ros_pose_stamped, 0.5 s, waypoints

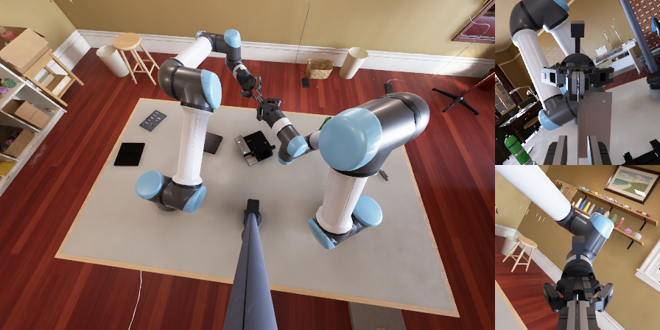R 476 14 291, 82 57 -1, 50 -70 51, 0. L 560 43 251, -82 -58 -1, -49 71 -51, 18. Camera -100 7 842, 42 5 -91, 12 -99 0
right_pose: {position: {x: 0.4758, y: 0.0142, z: 0.2907}, orientation: {x: -0.598, y: -0.384, z: -0.703, w: 0.027}}
right_gripper: {position: 0.0002}
left_pose: {position: {x: 0.5597, y: 0.0431, z: 0.2506}, orientation: {x: 0.030, y: -0.710, z: 0.382, w: 0.591}}
left_gripper: {position: 0.0180}

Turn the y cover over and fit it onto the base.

right_pose: {position: {x: 0.4761, y: 0.0143, z: 0.2912}, orientation: {x: -0.597, y: -0.384, z: -0.703, w: 0.027}}
right_gripper: {position: 0.0000}
left_pose: {position: {x: 0.5659, y: 0.0478, z: 0.2507}, orientation: {x: 0.030, y: -0.708, z: 0.382, w: 0.593}}
